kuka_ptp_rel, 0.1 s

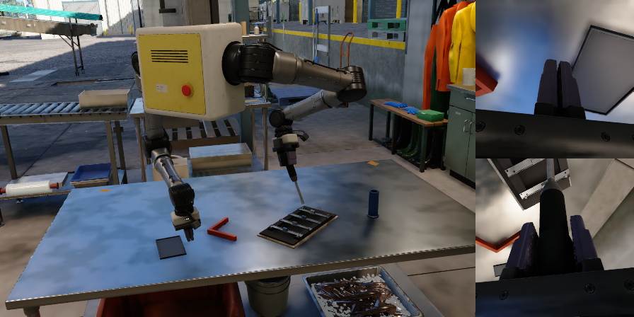R joints 75 27 -116 109 79 -83 99, 351 -142 268, -24 -31 -92, -16 -92 35, 34. L joints 16 22 -122 103 -4 -78 -4, -3 73 50, 11 -2 -99, -82 57 -10, 2. Torso joints 582. Base. Camera -1052 -995 819, 75 59 -31, 60 -80 -5

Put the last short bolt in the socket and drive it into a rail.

R: PTP_REL {A1 0.77, A2 0.35, A3 1.89, A4 0.07, A5 1.06, A6 0.54, A7 2.46}
R: GRIP(0.4)
L: PTP_REL {A1 2.01, A2 -1.35, A3 -0.35, A4 0.21, A5 0.04, A6 -2.43, A7 -1.99}
L: GRIP(3.3)
